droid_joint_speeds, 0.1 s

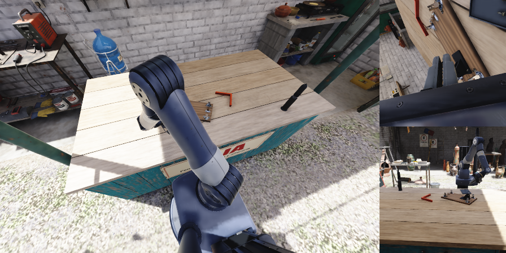R joints -32 45 100 -69 68 51, 495 42 888, 40 -77 -49, -24 42 -87, 5. Torso joints 455. Base. Camera 9 132 1469, 54 -18 -82, -31 -95 0

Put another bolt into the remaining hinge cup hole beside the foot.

[0.04, 0.00, -0.20, 0.22, 0.02, 0.41, 1.00, 0.000, 0.000, 0.000, 0.00]
